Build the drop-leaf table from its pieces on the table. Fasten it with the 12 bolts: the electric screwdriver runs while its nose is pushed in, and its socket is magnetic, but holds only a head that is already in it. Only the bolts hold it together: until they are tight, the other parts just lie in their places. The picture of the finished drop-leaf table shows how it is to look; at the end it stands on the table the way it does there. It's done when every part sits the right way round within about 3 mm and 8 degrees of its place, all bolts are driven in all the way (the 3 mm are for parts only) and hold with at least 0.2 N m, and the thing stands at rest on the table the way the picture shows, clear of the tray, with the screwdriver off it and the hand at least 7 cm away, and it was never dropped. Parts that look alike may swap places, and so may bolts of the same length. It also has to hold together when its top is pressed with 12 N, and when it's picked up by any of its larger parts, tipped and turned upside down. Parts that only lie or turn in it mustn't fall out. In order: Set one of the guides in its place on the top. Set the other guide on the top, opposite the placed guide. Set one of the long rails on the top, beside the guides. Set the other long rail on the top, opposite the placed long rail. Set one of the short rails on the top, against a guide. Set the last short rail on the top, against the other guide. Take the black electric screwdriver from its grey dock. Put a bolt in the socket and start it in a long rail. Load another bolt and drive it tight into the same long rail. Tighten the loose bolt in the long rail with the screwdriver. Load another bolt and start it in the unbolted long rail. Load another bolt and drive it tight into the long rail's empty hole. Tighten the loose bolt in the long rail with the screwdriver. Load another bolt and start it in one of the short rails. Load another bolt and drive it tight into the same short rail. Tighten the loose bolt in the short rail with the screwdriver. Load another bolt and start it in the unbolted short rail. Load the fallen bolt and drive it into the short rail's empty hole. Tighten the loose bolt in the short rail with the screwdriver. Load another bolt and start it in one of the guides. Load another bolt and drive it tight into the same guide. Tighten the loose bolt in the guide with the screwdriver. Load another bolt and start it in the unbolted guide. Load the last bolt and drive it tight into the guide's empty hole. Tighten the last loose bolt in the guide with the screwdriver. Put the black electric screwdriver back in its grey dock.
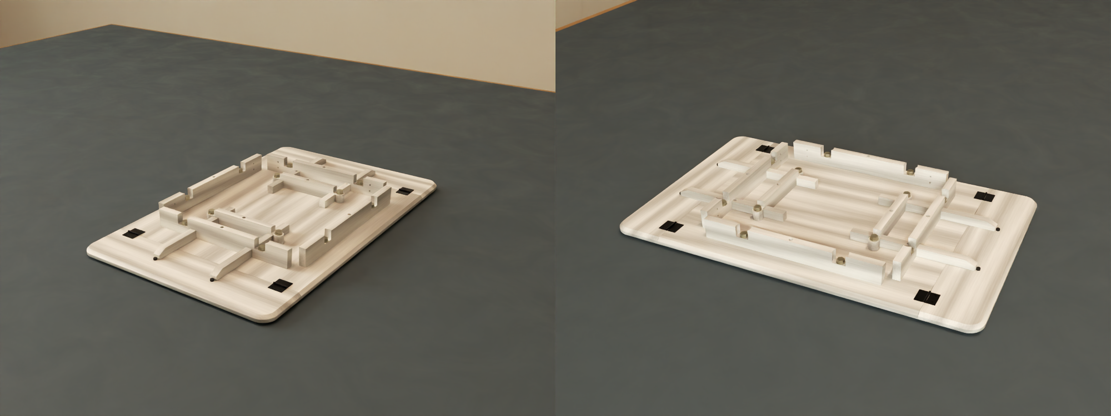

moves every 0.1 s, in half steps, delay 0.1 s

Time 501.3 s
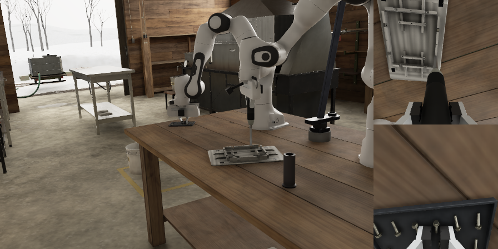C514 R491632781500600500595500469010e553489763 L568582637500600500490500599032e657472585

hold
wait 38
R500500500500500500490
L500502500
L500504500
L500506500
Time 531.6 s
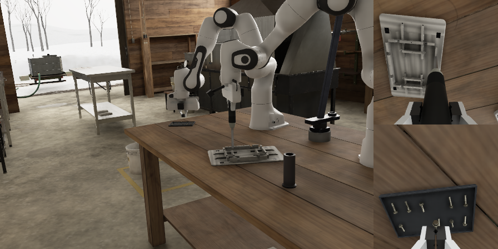C514 R491622782500600500595500469002e560483760 L547584636499600499489501599032e641479585

L500498500
L500498500
hold
hold
hold
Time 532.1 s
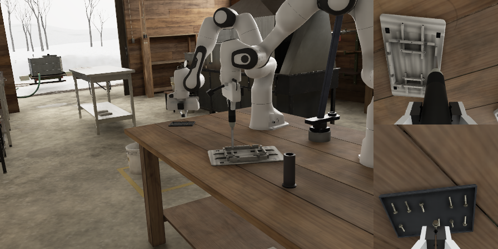C514 R491622782500600500595500469002e560483760 L547583636500600499489501599032e641479585

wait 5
L500500500
L500500500502498501500
L500498500502496501500
L500498500502494501500
L499494502
L499490502500496500500
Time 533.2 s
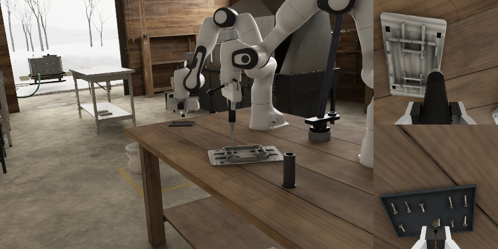C514 R491622782500600500595500469002e560483760 L547583636499600499486501599032e641479585

L499486502
L498484499
L499488497
L500490500
hold
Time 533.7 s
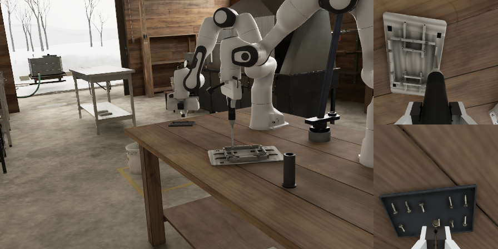C514 R491622782500600500595500469002e560483760 L547581636499600499485501599032e642478585

hold
hold
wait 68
R503498492498504499500 L500494500
R508496479494514498500 L500490500
R515492461485528494500 L495480507
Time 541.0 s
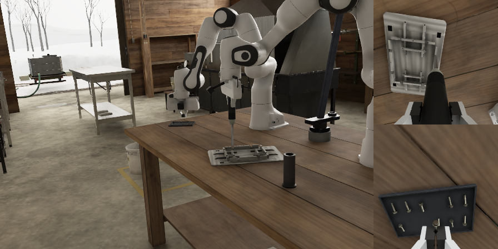C514 R491622781500600499595500468002e560483759 L547580636499600499485501599032e643478585

R525488439477542492500 L491470518
R532484420471556487500 L485458535
R537482407466564481500 L478452547500502500500
R539480401464568476500 L471446560
R537480399464568472500 L469442567500504500500
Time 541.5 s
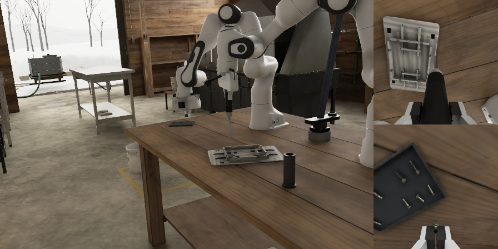C514 R498619764505597477572481433002e565479755 L544572643499600499485501599032e642479586

R537482399463566467500 L467440571
R539482399463564463500 L469442572502504501500
R539484401464560459500 L471450566
R539486401466558453500 L474462559502502501500
R539486401466554449500 L480480544500502500500
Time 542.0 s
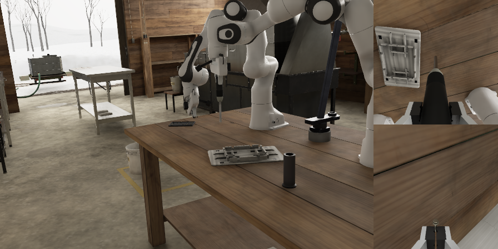C514 R508614737508582444510443418002e569475749 L536557661500600499488501599032e633486593

R539486401467552445500e494502504 L488496527
R539488401466548441500 L493508512
R539486401467544439500 L498510506
R539486399468540437500 L499506502
R539488399469536433500 L500502500
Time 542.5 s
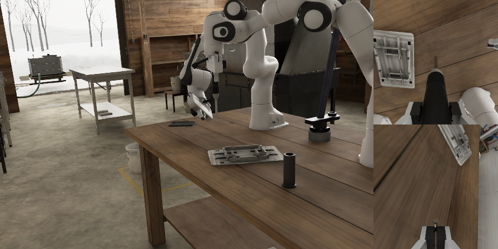C514 R519610710512557418443437448002e568476749 L533556668500600499489501599032e629491596

R539490399468530431500
R539492401469526429500
R535492404471522434500e447538527
R534494408477516442500
R525498420481510459500
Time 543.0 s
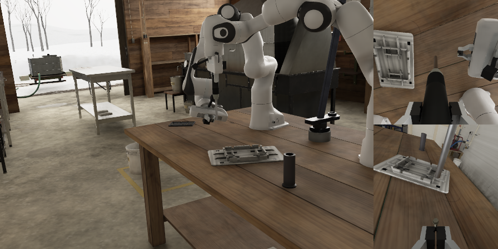C514 R528607684513524404404478482002e557483753 L533556668500600499489501599032e629490596

R519504432488504474500
R510504450494502487500
R506504466
R502502484
hold
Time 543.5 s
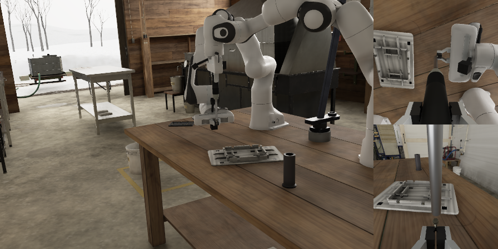C514 R533608668512512401401499488002e548490754 L533556668500600499489501599032e629491596

hold
hold
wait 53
L499500502
L501502503
hold
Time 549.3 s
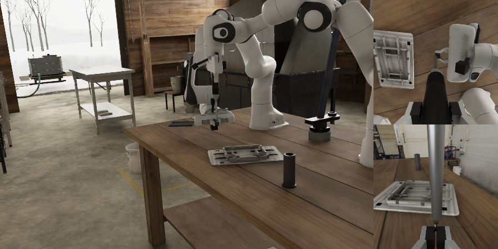C514 R533608667512512402401499488002e547490753 L533557668500600499489501599032e629491597

hold
hold
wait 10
L500504500
L498512499
L498518499
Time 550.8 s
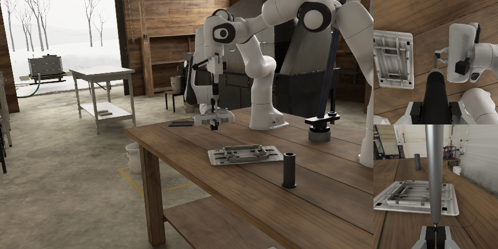C514 R533608667512512401401499488002e547490753 L533558668500600499489501599032e629491597

L500516500
L502510501
hold
hold
hold
L500500500
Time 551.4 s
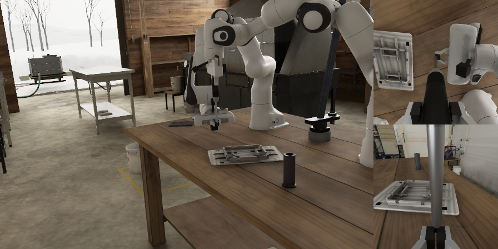C514 R533608667512513402401499488002e547490753 L533560668500600499489501599032e628491597

L500492500
L500492500
hold
hold
L500496500
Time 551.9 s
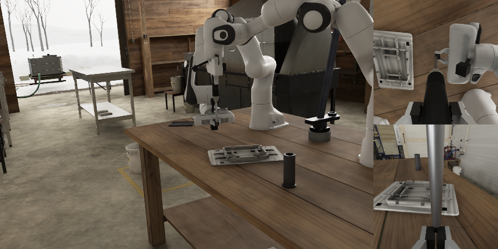C514 R533608667512512401401499488002e547490753 L533559668500600499489501599032e628491597

hold
hold
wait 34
L500492500
L500486500
L500486500
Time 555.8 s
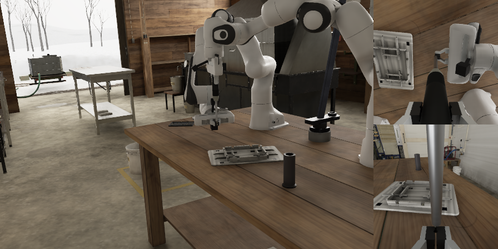C514 R533608667512512401401499488002e547490753 L533558668500600499489501599032e629491597

L500492500
hold
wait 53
L500500500
L502504501
L502506501
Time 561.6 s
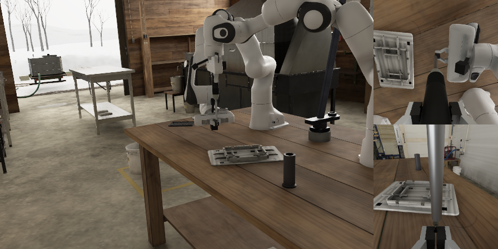C514 R533608667512512401401499488002e547490753 L533557668500600499489501599032e629491597

hold
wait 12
L500502500
L500508500
L500514500
L500514500
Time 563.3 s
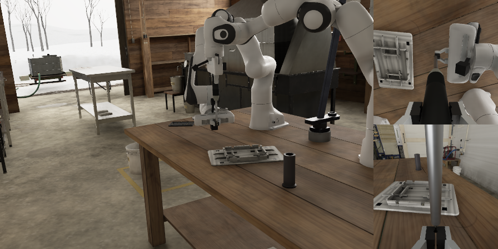C514 R533608667512512401401499488002e547490753 L533558668500600499489501599032e629491597

L500510500502500501500
L500512500
hold
hold
hold
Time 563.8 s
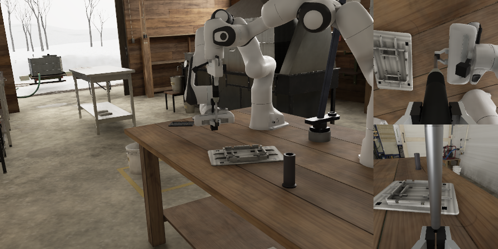C514 R533608667512513402401499488002e547490753 L533560668500600500489500599032e629491596

hold
hold
L500504500
L500498500
R500498500 L501492498
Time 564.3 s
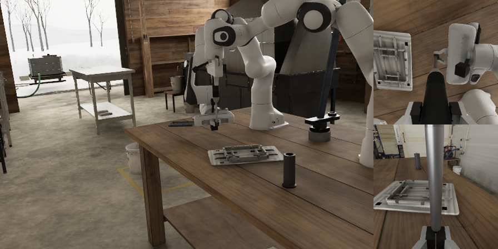C514 R533608667512513402401499488001e547490753 L533560668499600500489500599032e629491596

L501494498
L500494500
hold
hold
hold
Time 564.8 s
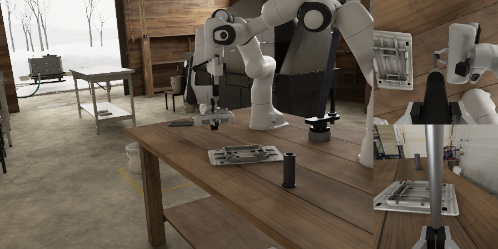C514 R533608667512512401401499488001e547490753 L533559668499600500489500599032e629491596

hold
hold
hold
hold
hold
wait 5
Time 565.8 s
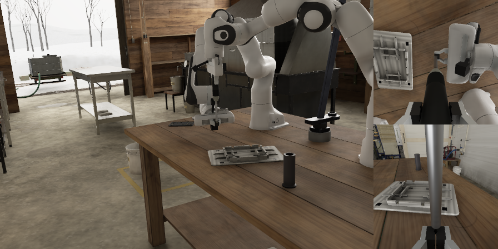C514 R533608667512512401401499488001e547490753 L533559668499600500489500599032e629491596

hold
hold
hold
hold
hold
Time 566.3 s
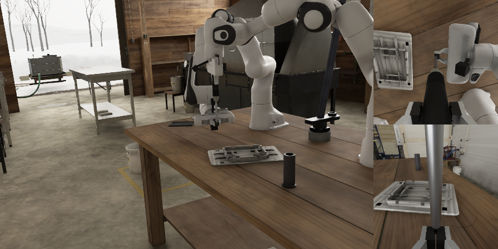C514 R533608667512512401401499488001e547490753 L533559668499600500489500599032e629491596

hold
hold
hold
hold
hold
hold
